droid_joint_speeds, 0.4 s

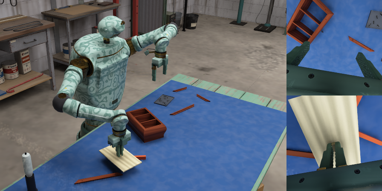R joints 81 65 -82 94 111 -97 -105, 502 -403 70, 0 0 -100, 29 96 0, 7. L joints 132 27 -98 107 151 -107 111, 432 84 313, 0 0 -100, 0 100 0, 110. Torso joints 257. Base. Camera 1325 -1466 1087, -48 75 -45, 83 55 2

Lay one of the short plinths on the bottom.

[0.00, 0.00, 0.00, 0.01, 0.00, -0.01, 0.01, 1.00, 0.00, 0.01, 0.00, 0.01, 0.00, 0.00, 0.00, 0.00, 0.000, -0.002, 0.024, 0.000]
